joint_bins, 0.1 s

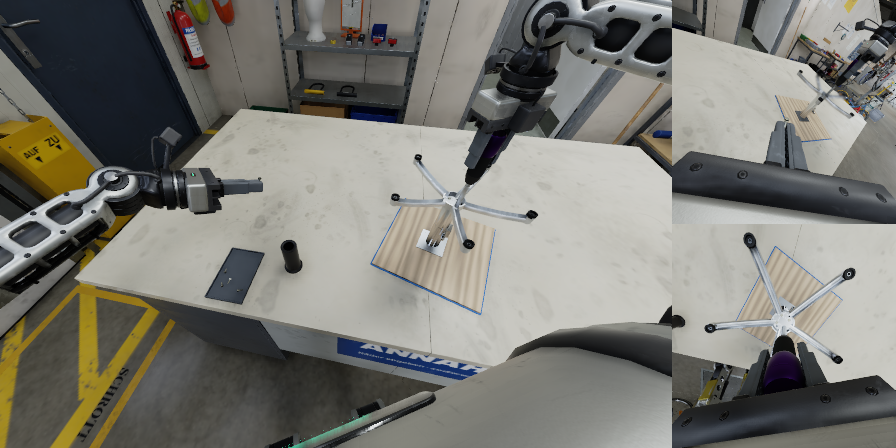R joints 113 77 -108 102 -84 94 24, 399 -408 298, 0 0 -100, 0 -100 0, 37. L joints 56 38 -66 86 -56 41 -48, 516 16 248, 16 -93 -33, -92 -27 30, 2. Torso joints 462. Base. Head -18 50. Camera 112 -23 571, 61 -20 -77, -31 -95 0

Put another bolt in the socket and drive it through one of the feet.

128 128 128 129 128 128 129 62 122 125 136 127 131 130 107 0 128 128 128 128 128 128
